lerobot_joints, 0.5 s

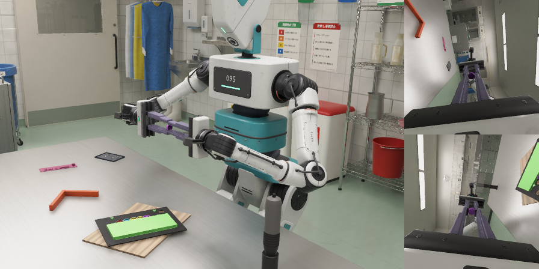R joints 35 47 -43 108 138 -48 14, 419 -13 1028, 0 100 0, 0 0 -100, 30. L joints 22 31 -21 109 116 -63 29, 416 11 1028, 0 -100 0, 0 0 100, 20. Torso joints 331. Base. Camera 1228 1176 1400, -60 -75 -27, -78 62 1
{"right_j1.pos": 35.4, "right_j2.pos": 47.4, "right_j3.pos": -43.2, "right_j4.pos": 108.0, "right_j5.pos": 138.4, "right_j6.pos": -48.1, "right_j7.pos": 14.2, "right_grip.pos": 23, "left_j1.pos": 22.3, "left_j2.pos": 31.4, "left_j3.pos": -20.7, "left_j4.pos": 108.6, "left_j5.pos": 116.3, "left_j6.pos": -63.1, "left_j7.pos": 28.7, "left_grip.pos": 15, "t1.pos": 330.9, "forward.pos": 0.0, "left.pos": 0.0, "turn_left.pos": 0.0}

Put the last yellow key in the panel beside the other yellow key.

{"right_j1.pos": 35.2, "right_j2.pos": 50.0, "right_j3.pos": -41.8, "right_j4.pos": 107.8, "right_j5.pos": 139.3, "right_j6.pos": -50.6, "right_j7.pos": 14.3, "right_grip.pos": 26, "left_j1.pos": 22.1, "left_j2.pos": 33.1, "left_j3.pos": -19.4, "left_j4.pos": 107.6, "left_j5.pos": 117.8, "left_j6.pos": -65.0, "left_j7.pos": 28.7, "left_grip.pos": 11, "t1.pos": 330.9, "forward.pos": 0.0, "left.pos": 0.0, "turn_left.pos": 0.0}
